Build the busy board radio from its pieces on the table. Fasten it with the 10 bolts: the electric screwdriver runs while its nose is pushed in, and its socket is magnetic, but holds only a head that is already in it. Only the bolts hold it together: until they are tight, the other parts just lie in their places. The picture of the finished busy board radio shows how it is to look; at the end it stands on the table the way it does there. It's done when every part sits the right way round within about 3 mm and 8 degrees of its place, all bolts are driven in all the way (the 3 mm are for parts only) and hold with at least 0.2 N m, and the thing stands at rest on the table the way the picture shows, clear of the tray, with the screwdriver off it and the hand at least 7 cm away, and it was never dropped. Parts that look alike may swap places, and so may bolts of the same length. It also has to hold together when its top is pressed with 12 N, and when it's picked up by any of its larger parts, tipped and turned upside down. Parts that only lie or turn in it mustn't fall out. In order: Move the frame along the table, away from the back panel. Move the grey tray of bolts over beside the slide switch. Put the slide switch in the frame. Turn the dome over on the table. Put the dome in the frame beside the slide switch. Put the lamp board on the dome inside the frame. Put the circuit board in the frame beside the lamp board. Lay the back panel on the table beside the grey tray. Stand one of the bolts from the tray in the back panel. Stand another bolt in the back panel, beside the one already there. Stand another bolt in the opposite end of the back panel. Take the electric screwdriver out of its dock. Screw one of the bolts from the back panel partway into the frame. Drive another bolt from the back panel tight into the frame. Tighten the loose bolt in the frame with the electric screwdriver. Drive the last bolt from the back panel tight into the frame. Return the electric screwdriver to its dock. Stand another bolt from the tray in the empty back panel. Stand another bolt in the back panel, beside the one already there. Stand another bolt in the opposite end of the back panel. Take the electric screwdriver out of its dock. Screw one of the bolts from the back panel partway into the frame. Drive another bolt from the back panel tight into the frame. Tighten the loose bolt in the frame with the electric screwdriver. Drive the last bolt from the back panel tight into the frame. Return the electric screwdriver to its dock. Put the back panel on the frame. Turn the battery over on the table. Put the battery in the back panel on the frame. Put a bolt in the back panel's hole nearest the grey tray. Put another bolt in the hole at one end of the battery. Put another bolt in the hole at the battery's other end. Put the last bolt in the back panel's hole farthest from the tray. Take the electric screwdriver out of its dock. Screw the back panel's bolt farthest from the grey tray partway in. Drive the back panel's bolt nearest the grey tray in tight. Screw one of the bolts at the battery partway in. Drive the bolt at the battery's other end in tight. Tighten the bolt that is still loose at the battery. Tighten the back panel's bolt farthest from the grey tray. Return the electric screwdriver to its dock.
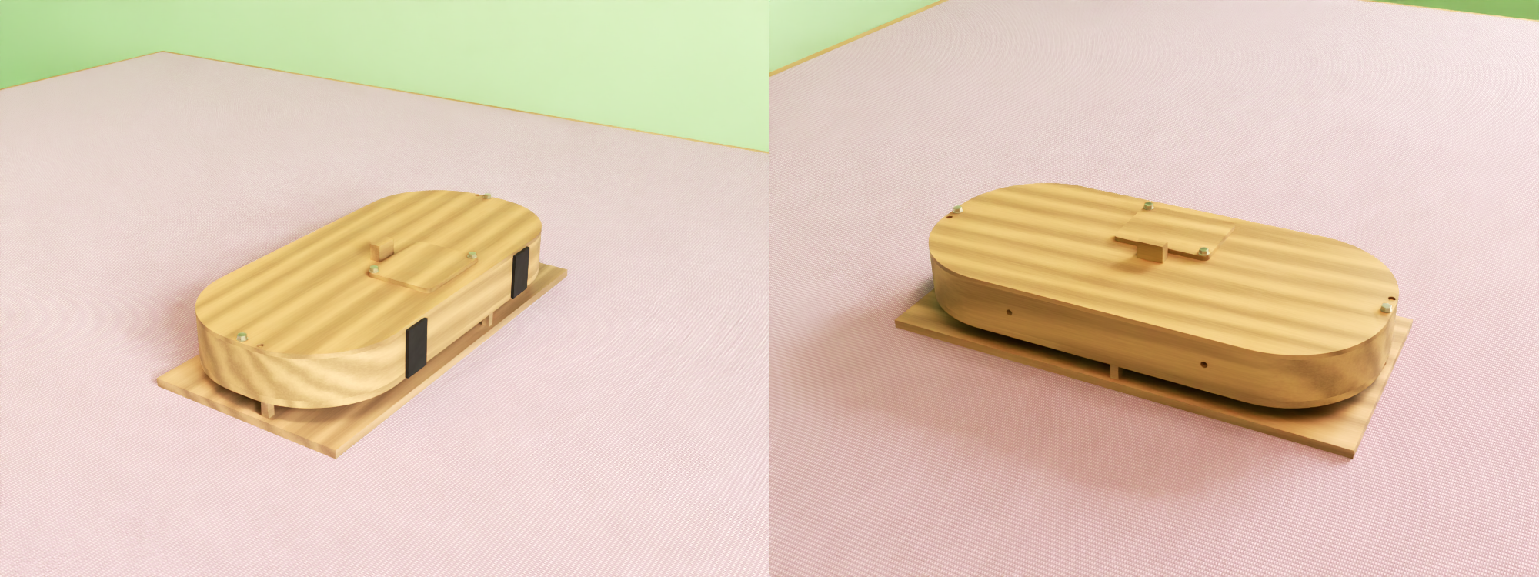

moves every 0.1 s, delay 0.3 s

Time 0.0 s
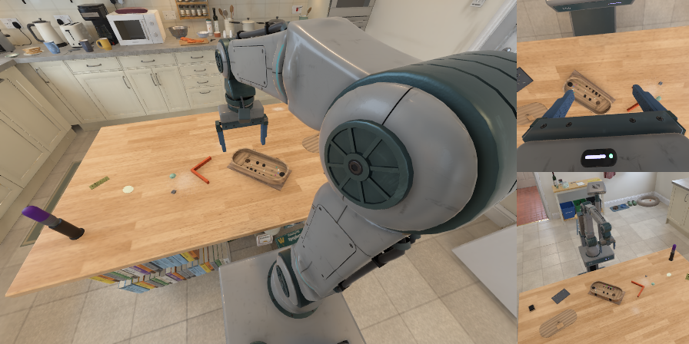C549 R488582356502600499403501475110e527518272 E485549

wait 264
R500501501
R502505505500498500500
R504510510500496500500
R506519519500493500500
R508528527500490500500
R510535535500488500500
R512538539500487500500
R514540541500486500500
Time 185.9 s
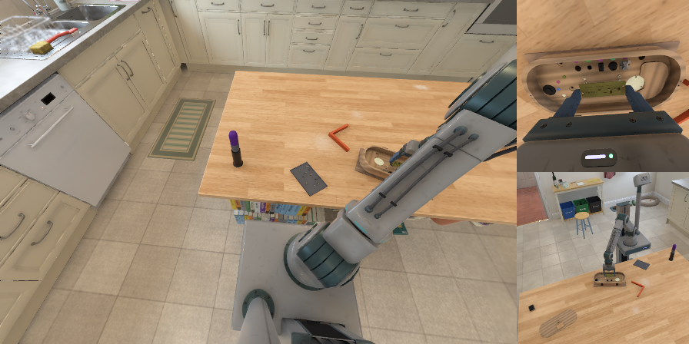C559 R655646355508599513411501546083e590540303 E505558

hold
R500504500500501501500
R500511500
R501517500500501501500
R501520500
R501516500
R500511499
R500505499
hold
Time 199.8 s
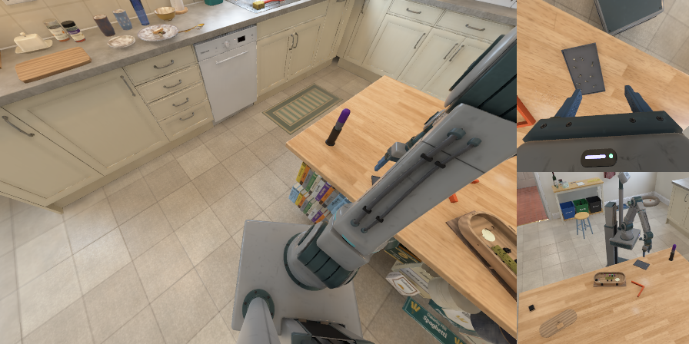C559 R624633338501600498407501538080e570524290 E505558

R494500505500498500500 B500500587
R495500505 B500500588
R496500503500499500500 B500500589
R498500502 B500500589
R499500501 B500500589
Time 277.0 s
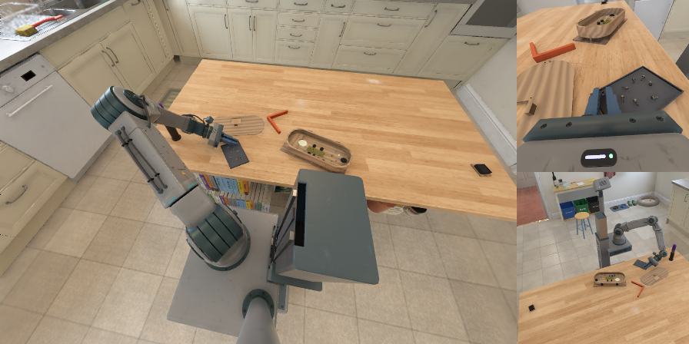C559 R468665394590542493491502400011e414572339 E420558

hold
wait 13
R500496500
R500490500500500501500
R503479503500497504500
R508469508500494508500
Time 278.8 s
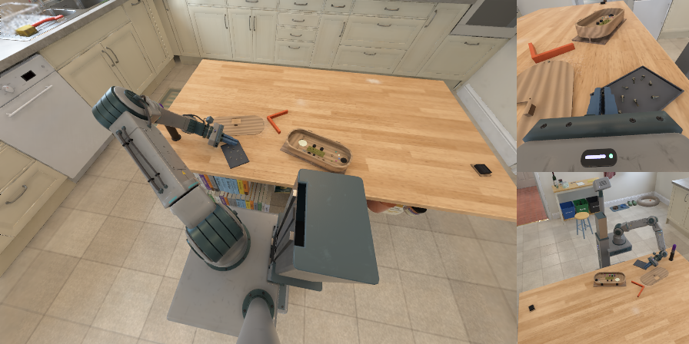C559 R468665394590542493491502400006e414572339 E420558

R514464515500489515500
R521464522499485522500
R524471525498482527500
R525479526496481528500
R524488526494480527500
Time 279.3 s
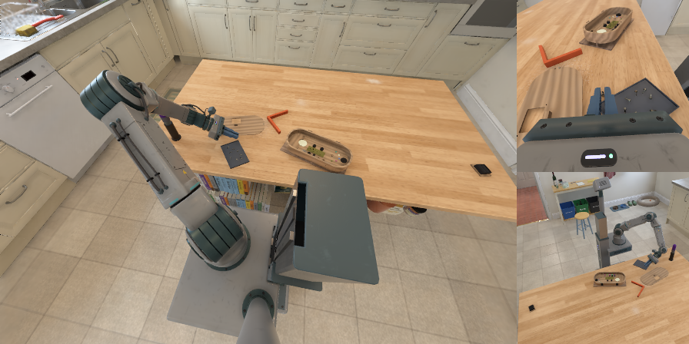C559 R471653397585552500499501400006e421558334 E420558

R524494527492480526500
R524499527490481525500
R523501527488481525500
R523504527486480524500
R524507526485480523500
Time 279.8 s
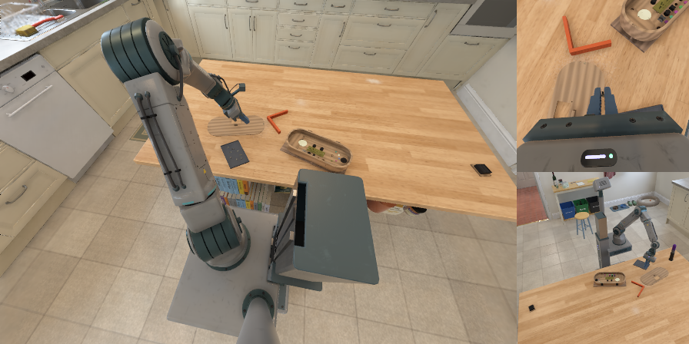C559 R484640409545588516535499406006e461537333 E420558

R523514526483480522500
R521519526482481521500
R518523523483483517500
R514523518486486513500
R509520511490491508500
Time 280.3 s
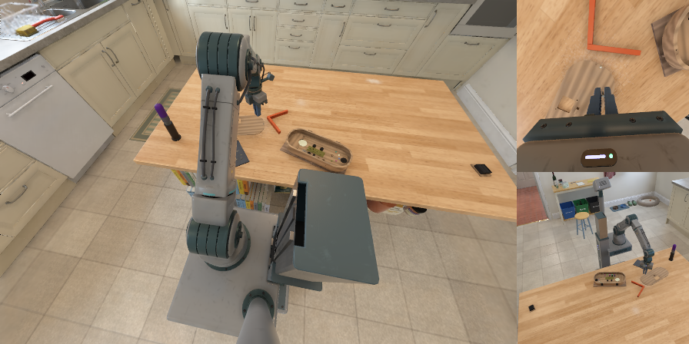C559 R498641422504600499566496425006e490554349 E420558

R504518504495496504500
R500512500
hold
hold
hold
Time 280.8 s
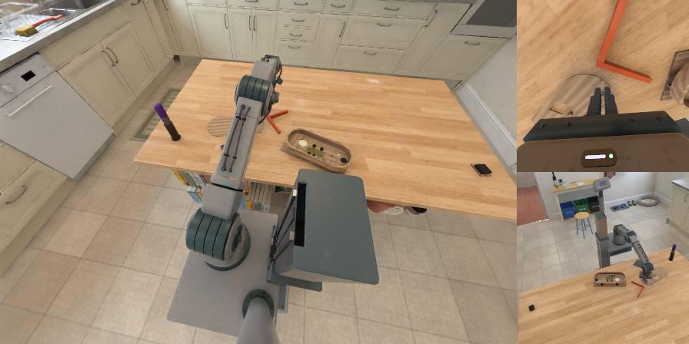C559 R505649429490598480579496438006e497576360 E420558

hold
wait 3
R500501500
R501505501
R502509503501500501500
R502512503
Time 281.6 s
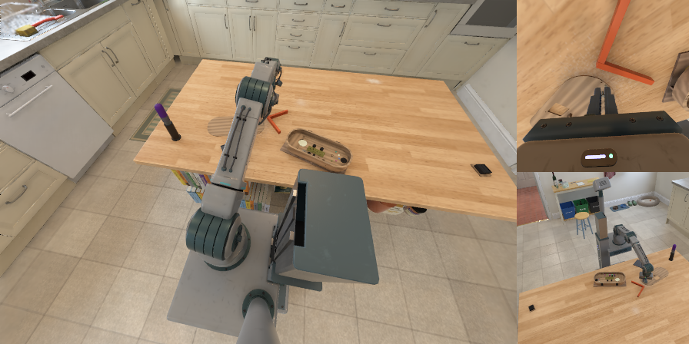C559 R505650429490598480579496438006e497577360 E420558

R502512502
R501509501
R501506501
R500503500
R500503499
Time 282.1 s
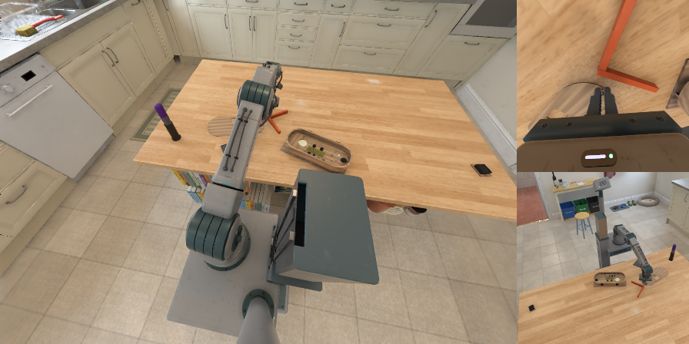C559 R505655430489598481579497438006e498580361 E420558

R500503499
R500505499
R500505500
R500505500
hold
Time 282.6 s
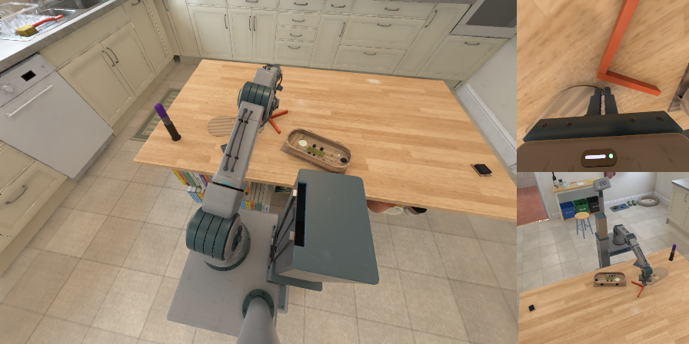C559 R506658430489598481579497438006e498581361 E420558

hold
hold
hold
hold
hold
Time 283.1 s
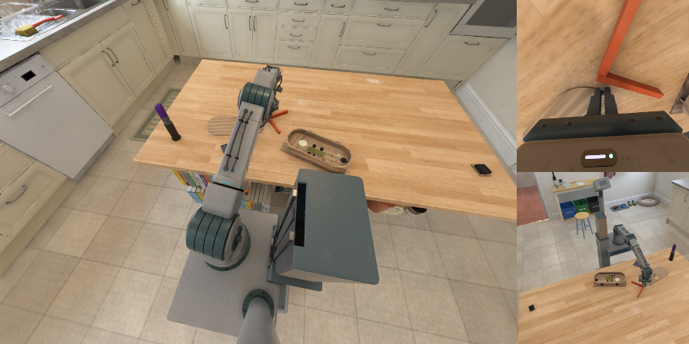C559 R506659430489598481579497438006e498582362 E420558

hold
R500500500500500500514
R500500500500500500509
hold
hold
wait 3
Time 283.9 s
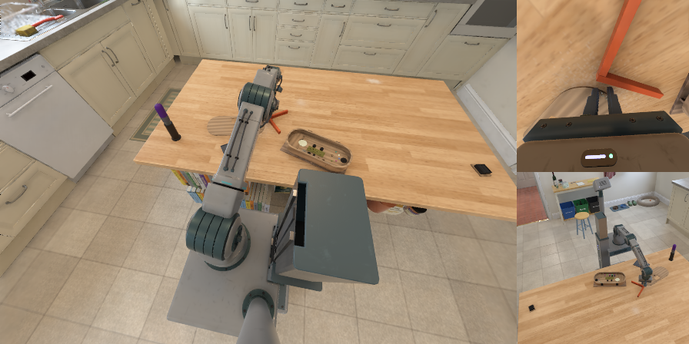C559 R506659430489598481579497438015e498582362 E420558

hold
hold
hold
hold
hold
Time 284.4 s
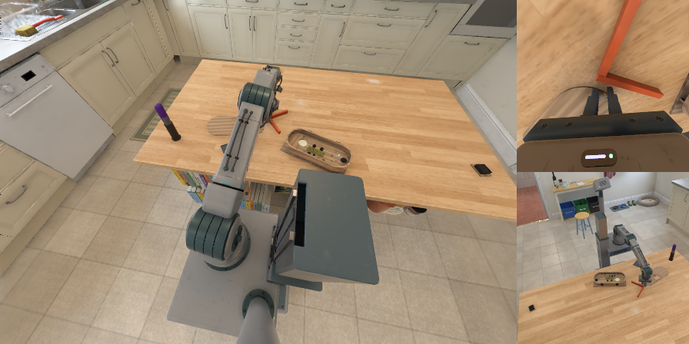C559 R506659430489598481579497438015e498582362 E420558

hold
hold
hold
hold
R499497499
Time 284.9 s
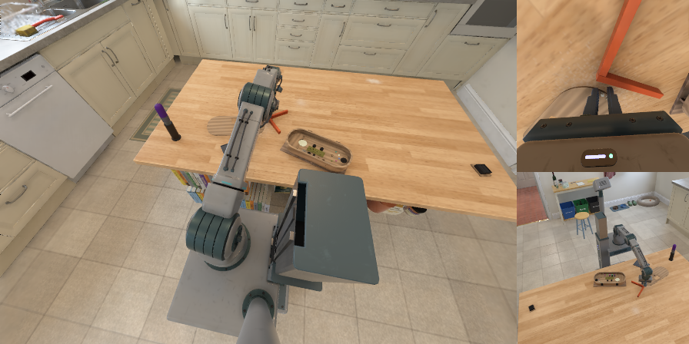C559 R506659430489598481579497438015e498582362 E420558

R499491499
R497482497502503499500
R494473492505507496500
R491468482508512493500
R487470474511516489500
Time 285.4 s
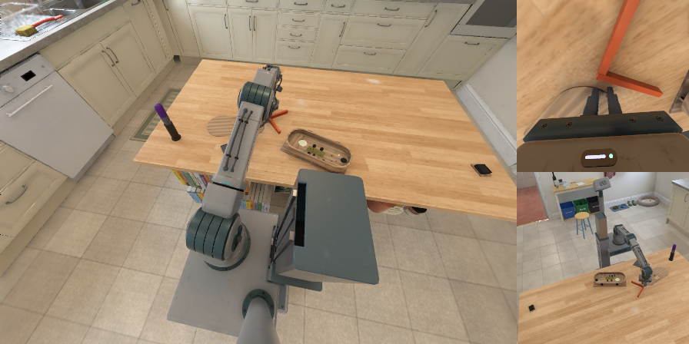C559 R505657430489598481578497438015e498578360 E420558

R485475468512519487503
R481480464513521484500
R480485462512523482500
R479490462511524481496
R481495463509524480500
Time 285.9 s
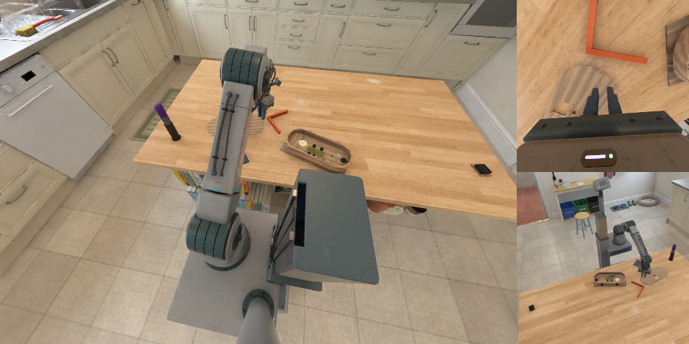C559 R499645420501600498563498422017e490551347 E420558

R482498462507523479500
R482500462505523478500
R482500463503524477500
R482500464501524476500
R481503463499524476500e445521502
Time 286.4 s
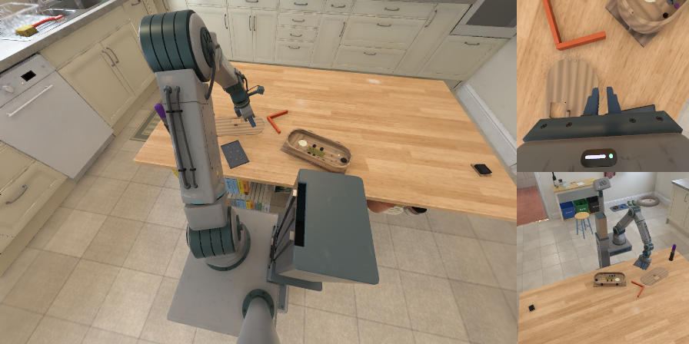C559 R487642401539592509521501402014e459533329 E420558

R480507462497524476500
R480511461495524476500
R481515462493523477500
R482518466492521480500
R485521471492519483500
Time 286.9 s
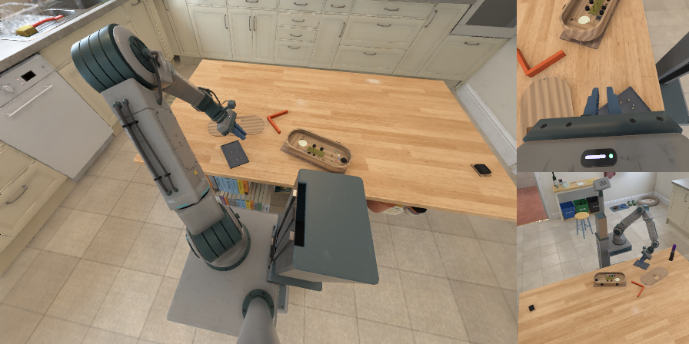C559 R477646384571569486480502402014e433544329 E420558

R490523480494513489500
R494524489497507494500
R497519496499503498500
R499514499
hold
